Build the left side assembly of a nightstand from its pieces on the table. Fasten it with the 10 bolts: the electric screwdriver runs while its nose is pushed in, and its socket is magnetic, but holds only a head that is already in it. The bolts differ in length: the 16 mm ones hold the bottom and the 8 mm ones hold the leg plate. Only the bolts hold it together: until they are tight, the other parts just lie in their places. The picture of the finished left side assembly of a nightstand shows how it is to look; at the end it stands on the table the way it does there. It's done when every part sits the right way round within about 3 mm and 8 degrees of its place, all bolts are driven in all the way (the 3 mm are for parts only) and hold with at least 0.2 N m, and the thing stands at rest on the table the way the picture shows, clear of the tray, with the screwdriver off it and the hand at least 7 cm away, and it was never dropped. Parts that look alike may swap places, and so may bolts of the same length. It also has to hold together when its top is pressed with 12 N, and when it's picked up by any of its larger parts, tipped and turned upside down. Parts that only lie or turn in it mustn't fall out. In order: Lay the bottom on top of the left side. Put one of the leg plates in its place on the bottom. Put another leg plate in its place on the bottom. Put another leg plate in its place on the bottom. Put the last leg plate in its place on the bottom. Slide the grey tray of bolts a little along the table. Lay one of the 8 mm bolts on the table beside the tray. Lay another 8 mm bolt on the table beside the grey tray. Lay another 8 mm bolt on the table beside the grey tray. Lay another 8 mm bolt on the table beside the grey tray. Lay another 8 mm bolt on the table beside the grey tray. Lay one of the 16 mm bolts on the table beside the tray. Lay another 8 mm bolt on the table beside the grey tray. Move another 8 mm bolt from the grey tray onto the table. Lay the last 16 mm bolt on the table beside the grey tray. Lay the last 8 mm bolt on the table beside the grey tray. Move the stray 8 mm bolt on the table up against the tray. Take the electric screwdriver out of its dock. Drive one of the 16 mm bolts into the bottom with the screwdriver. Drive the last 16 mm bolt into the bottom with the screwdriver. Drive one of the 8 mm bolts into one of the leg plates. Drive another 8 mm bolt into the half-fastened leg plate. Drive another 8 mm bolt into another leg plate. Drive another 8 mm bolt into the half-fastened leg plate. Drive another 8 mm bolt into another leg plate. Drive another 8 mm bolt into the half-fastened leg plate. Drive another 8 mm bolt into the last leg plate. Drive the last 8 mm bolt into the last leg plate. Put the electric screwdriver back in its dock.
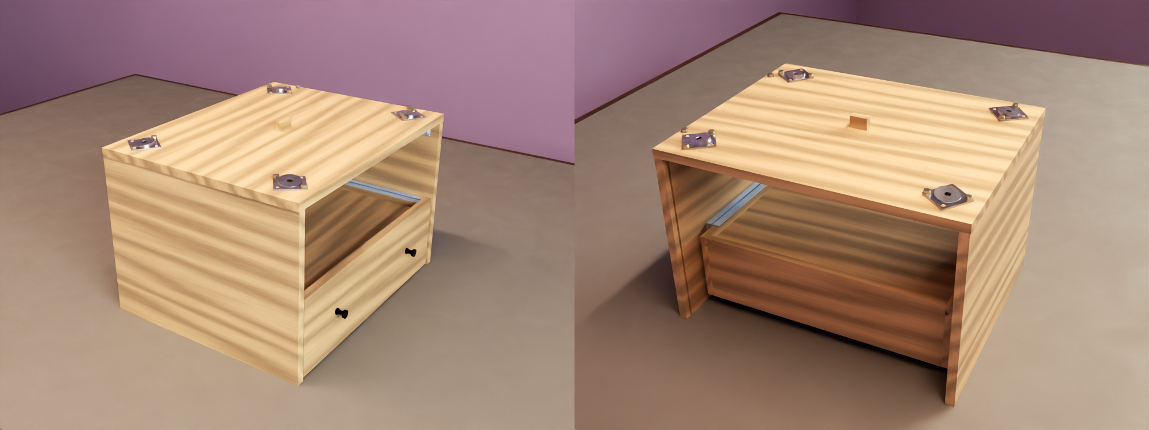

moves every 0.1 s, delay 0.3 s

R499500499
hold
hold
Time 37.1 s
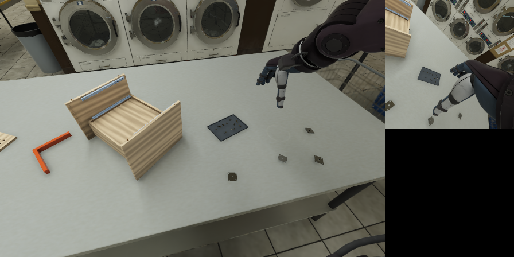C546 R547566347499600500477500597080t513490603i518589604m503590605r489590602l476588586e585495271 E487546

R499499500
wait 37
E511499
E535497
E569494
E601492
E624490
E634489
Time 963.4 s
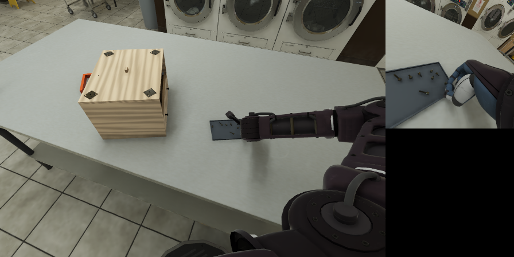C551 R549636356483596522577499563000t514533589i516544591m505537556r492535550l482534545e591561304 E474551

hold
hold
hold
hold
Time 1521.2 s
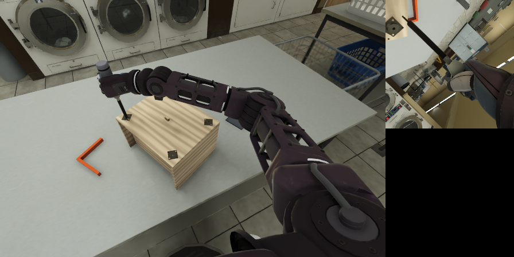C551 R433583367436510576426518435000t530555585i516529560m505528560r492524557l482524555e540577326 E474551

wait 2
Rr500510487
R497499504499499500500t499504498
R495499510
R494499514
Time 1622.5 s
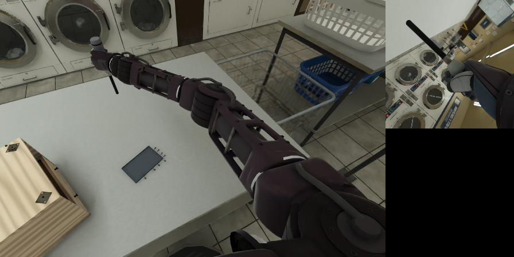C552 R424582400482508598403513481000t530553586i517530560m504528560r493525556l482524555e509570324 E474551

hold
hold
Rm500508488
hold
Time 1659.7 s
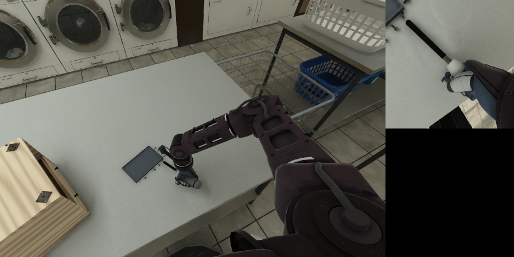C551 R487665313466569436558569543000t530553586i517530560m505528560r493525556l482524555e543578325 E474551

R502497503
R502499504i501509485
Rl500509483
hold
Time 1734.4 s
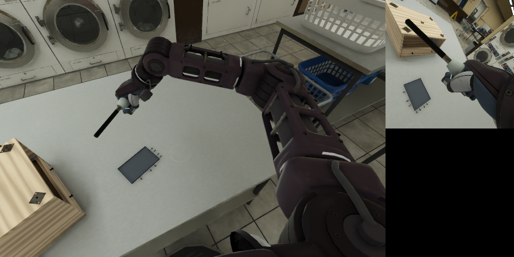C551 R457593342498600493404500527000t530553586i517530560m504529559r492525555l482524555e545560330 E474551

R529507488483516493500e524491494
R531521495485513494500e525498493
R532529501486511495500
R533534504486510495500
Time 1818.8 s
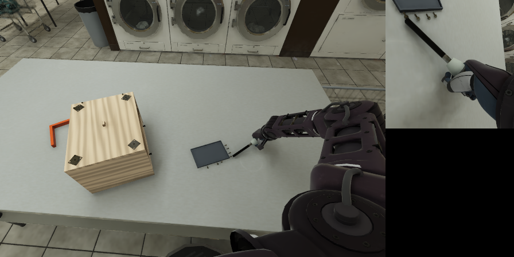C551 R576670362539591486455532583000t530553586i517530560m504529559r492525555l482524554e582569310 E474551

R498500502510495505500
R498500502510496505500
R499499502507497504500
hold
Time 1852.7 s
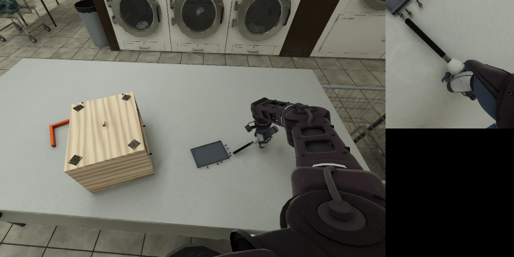C551 R578664356545560433492577564000t530553586i517530560m505529559r493525555l482524554e565580317 E474551

R499501499i502508485
R499501499
R499501499
R499498499m500508488
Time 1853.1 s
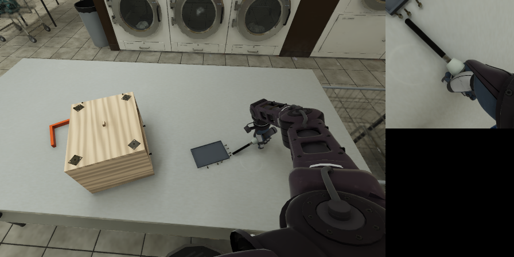C551 R577665356545560433492577564000t530553586i517530560m504529559r493525555l482524554e563581317 E474551

hold
R500498499
hold
hold
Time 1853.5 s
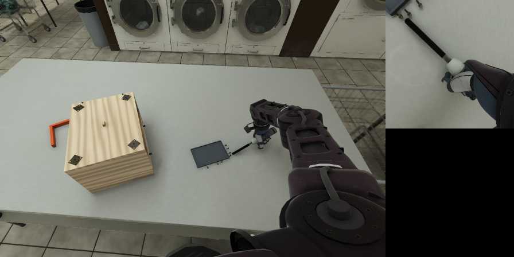C551 R577666356544560433492577564000t530553586i517530559m504529559r493525555l482524554e562582317 E474551

hold
hold
Ri501509485
hold
Rm501508488
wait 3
R500496499m500508488
R500492499
R499492499
R499495499
hold
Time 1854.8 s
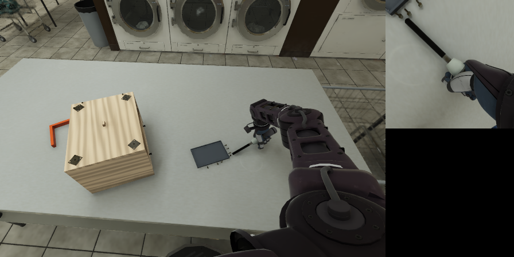C551 R577665356545560433492577564000t530553586i517530559m505529559r493525555l482524554e563581317 E474551

hold
Rm499508488
hold
hold
hold
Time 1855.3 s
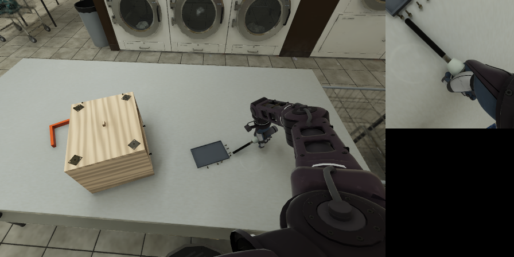C551 R577663356545560433492577564000t530553586i517530559m504529559r493525555l482524554e565580317 E474551

hold
Rm500508488
hold
hold
Ri501509486
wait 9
Rm501508488
hold
hold
Rm500508488
Ri502509486
hold
R500494499
R500489499
R499479498
R499471498
R499476499
hold
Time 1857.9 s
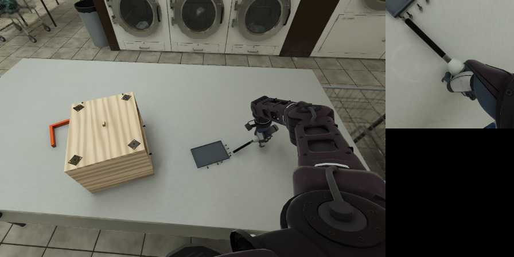C551 R577661356545560434492577564000t530553586i517530560m505529559r493525555l482524554e566578317 E474551

R499497499m499508488
hold
hold
hold
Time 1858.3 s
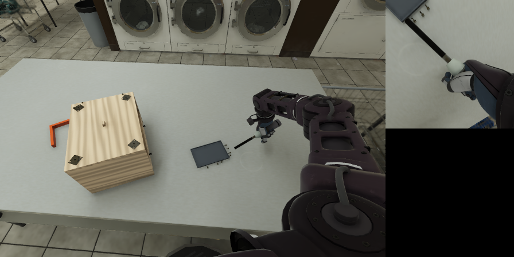C551 R577654356545560434492577564000t530553586i517530560m505529559r493525555l482524554e572573316 E474551

B499498502
Ri501509485m500508488 B493491512
B485479527
B477468541
B471460551
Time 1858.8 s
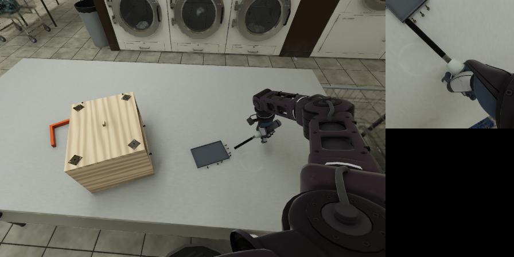C551 R577654356545560433492577564000t530553586i517530560m504529559r493525555l482524554e572573316 E474551

B469456555
B471457553
B475464546
B482475533
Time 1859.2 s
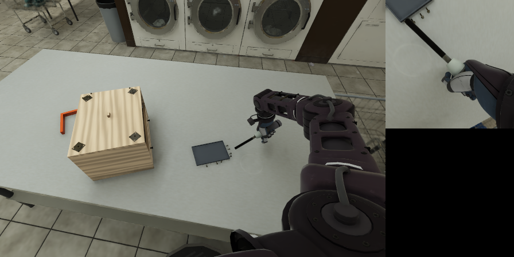C551 R578654356545560433492577564000t530553586i517530560m504529559r493525555l482524554e573573316 E474551

B491488516
hold
hold
hold
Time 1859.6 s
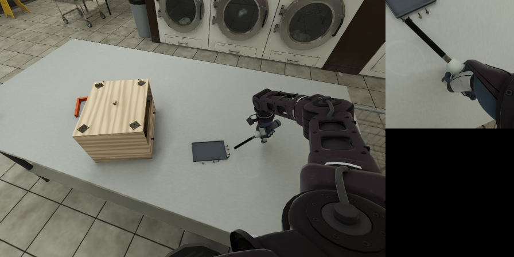C551 R576654356545560434492577564000t530553586i517530560m504529559r493525555l482524554e570573316 E474551

Rr498510491
hold
hold
Rm501508488
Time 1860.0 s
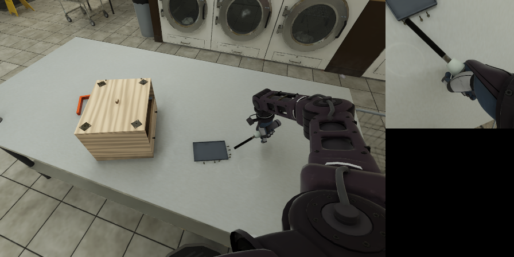C551 R577653356545560433492577564000t530553586i517530560m504529559r493525555l482524554e573573316 E474551

hold
hold
Rm500508488r499511491
hold
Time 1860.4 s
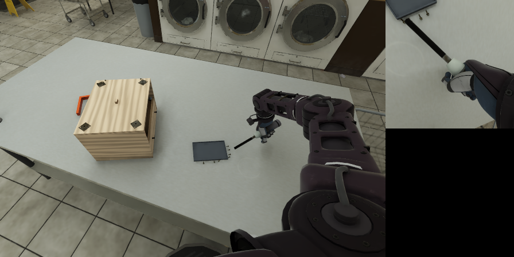C551 R577654356545560433492577564000t530553586i516530560m505529559r492525555l482524554e572573316 E474551

hold
R500500498503500501500
R504506495514502503500
R508513491524503506500
R510515489529504508500
R508515489529504508500
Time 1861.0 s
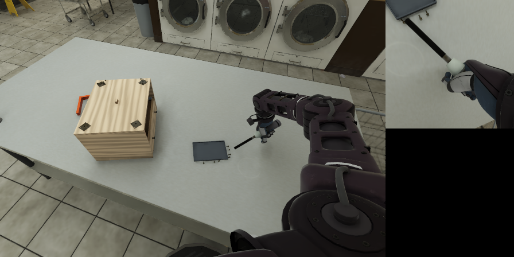C551 R577654356545561434492576565000t530553586i517530560m505529559r492525555l482524554e573572316 E474551

R502514491523503506500
R497514493515502505500m499508488
R493514495507501503500
R492512497
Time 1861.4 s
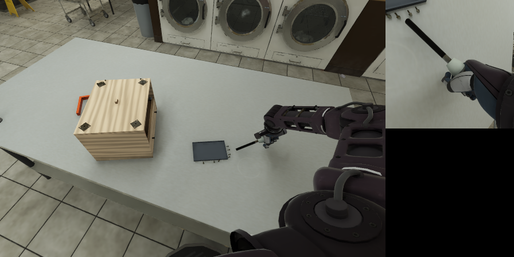C551 R580661354536584459490547588000t530553586i517530559m505529559r492525555l482524554e587568306 E474551

Ri501509486
R497501499
Rm500508488
hold
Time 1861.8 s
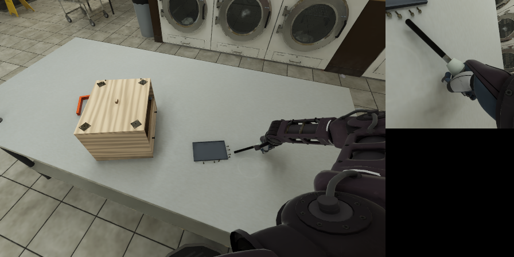C551 R578667352531590470490534593000t530553586i517530559m504529559r492525555l482524554e589569303 E474551

hold
Ri501509487
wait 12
Ri502510487
Rm501508487
hold
hold
Rr499510490
hold
R499499500501499500500i501510488m500508487
R498500502502498500500
R498500503502496501500m499508487
R498500504503496501500
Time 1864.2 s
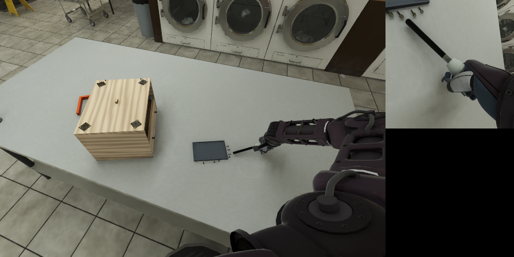C551 R578668352531590470490534593000t530553586i517530559m505529559r493525555l482524554e589570304 E474551

R499500504503496501500
R498500504503496501500
R497501503503496500500
R497501502503497500500
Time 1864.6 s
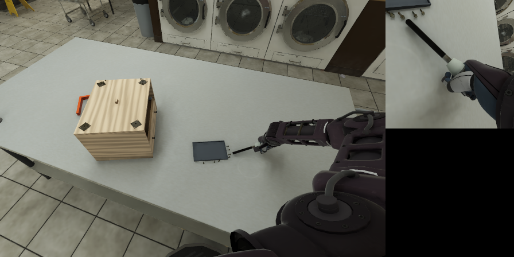C551 R578669354532591474486531594000t530553586i517530559m504529559r493525555l482524554e588570304 E474551

R498501502502498501500
R499501501
R499501500
R499501499
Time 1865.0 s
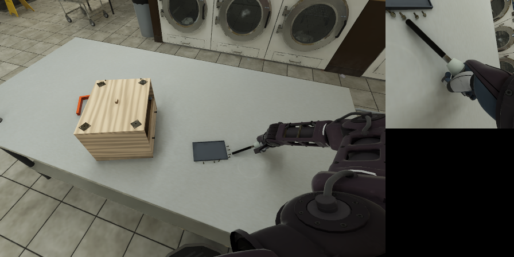C551 R577669356533592479481528594000t530553586i517530559m504529559r493525555l482524554e588571304 E474551

R499498499
hold
hold
hold
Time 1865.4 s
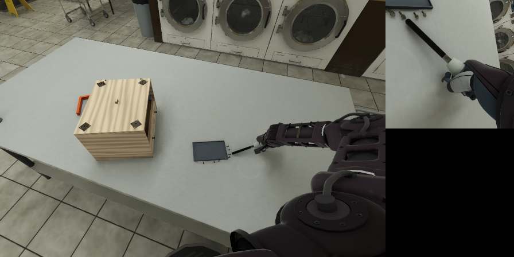C551 R577670356532593480479527594000t530553586i517530559m504529559r493525555l482524554e588572304 E474551

hold
hold
hold
hold
Rm500507487
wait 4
Rr499511491
hold
R499499499
R499499497501501500500
R499500495503503500500
R499499493505504499500
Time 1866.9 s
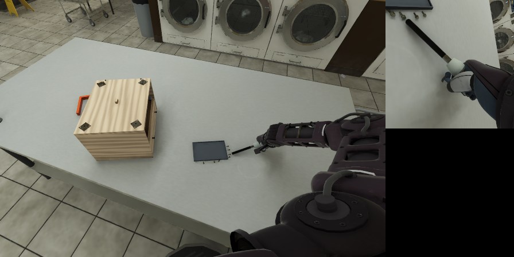C551 R577670356532593480480527594000t530553586i517530559m505529559r493525555l482524554e588571304 E474551

R499499493505504500500
R500499493504504500500
R500499494504504500500
R499499493504504499500r498510490
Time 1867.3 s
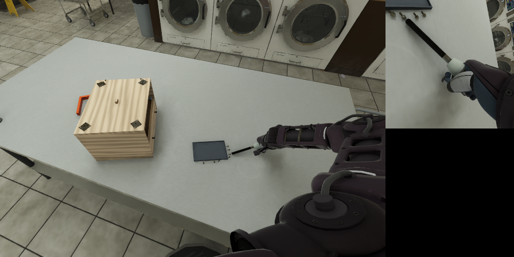C551 R577670355531593483483523596000t530553586i517530559m505529559r493525555l482524554e589571302 E474551

R499499493505503500500i501510487
R498499495503502500500
R497500498m501507487
R496499500
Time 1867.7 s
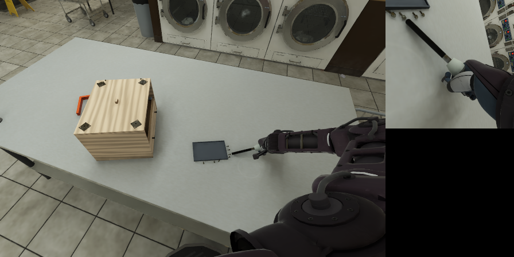C551 R577670352530594486489518598000t530553586i517530559m505529559r493525555l482524554e591571301 E474551

R496499500
R496499499
hold
R497500499m500507487r499510491
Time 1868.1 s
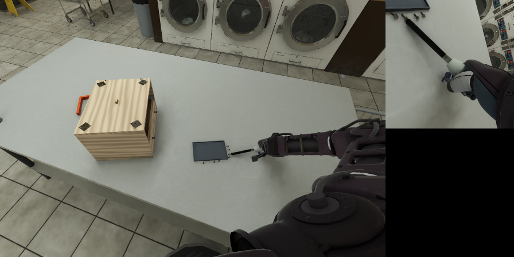C551 R576670352530595488490515598000t530553586i516530559m505529559r492525555l482524554e591572300 E474551

R497500500
R497499500
Ri501510488
Rm499507487
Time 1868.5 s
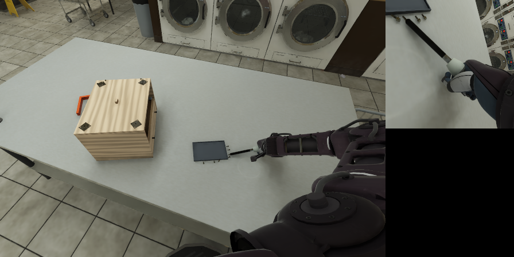C551 R575670351529595488490515598000t530553586i516530559m505529559r492525555l482524554e591572300 E474551

hold
hold
hold
hold
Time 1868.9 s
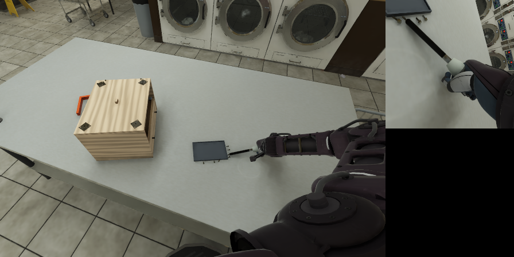C551 R574670352529595488490515598000t530553586i516530559m505529559r492525555l482524554e591572300 E474551

hold
hold
Rr499510490
hold
hold
Rm500508487
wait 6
Rm501507487
R498499499501500499500
hold
hold
hold
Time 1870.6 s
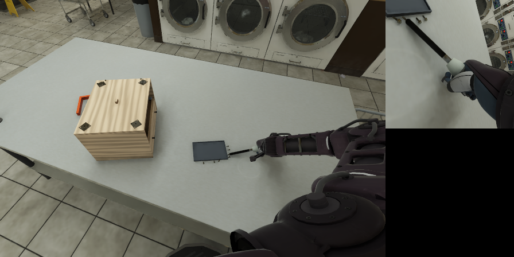C551 R574670352529595488490515598000t530553586i516530559m505529559r493525555l482524554e591572300 E474551

hold
Rm500508487
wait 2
Rm499507487
hold
R499499501502499499500
R499499502507498499500
R499499503510496499500
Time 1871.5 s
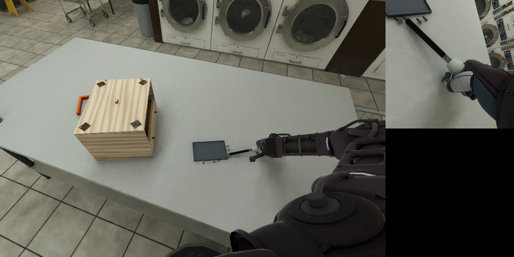C551 R574670351529595489490514599000t530553586i516530559m505529559r493525555l482524554e591572300 E474551

R499499503511495500500
R499499503511495500500
R499500503511496500500
R498499503512496500500
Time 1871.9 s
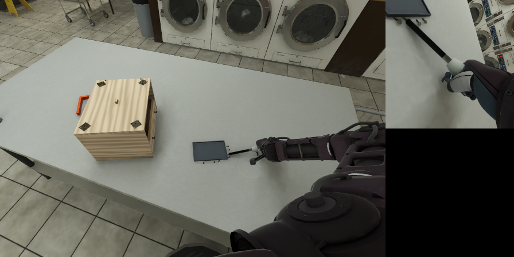C551 R574670353530595500487505599000t530553586i516530559m504529559r493525555l482524554e591573299 E474551

R498499504511496500500r499511491
R498499503509496500500m500508487
R498499501
hold
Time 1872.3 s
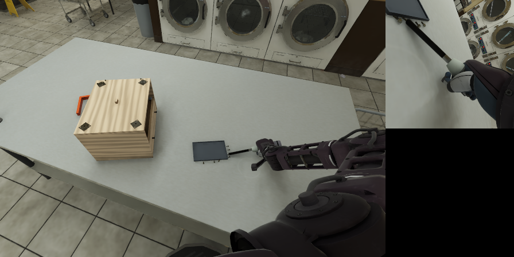C551 R574670355529594517480488597000t530553586i516530559m504529559r493525555l482524554e592575297 E474551

R499498500i502509488
R499497500500500499500m500508488r499510490
R498497500
R499497499
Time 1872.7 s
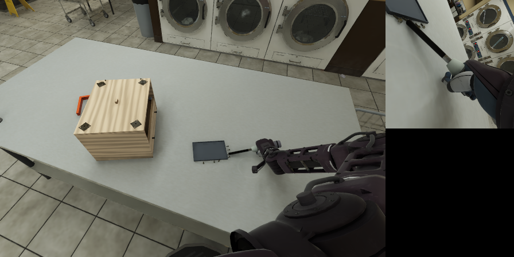C551 R573670356528593523478483596000t529553586i516530559m504528559r493526556l482524554e592577296 E474551

R501498499
R504498500
R506498500i501509487
R505497499
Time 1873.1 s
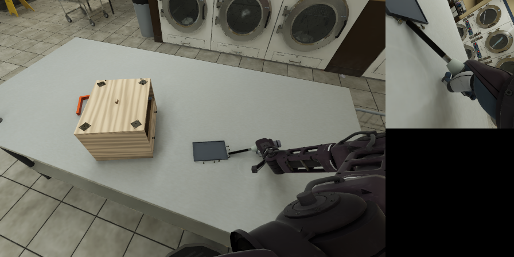C551 R573670356529593523478483596000t530553586i517530559m505528559r493526555l482524554e592576296 E474551

R503497499l499509485
hold
Rm500509489
hold
